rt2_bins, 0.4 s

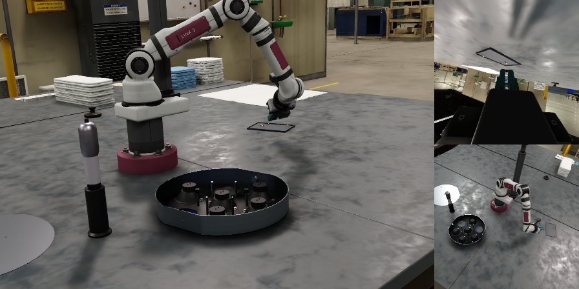R 58 465 66, -72 45 -53, -46 -88 -11, 6. Camera 1169 -741 435, -73 63 -27, 66 75 -5

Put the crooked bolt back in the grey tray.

0 82 171 114 125 157 128 239
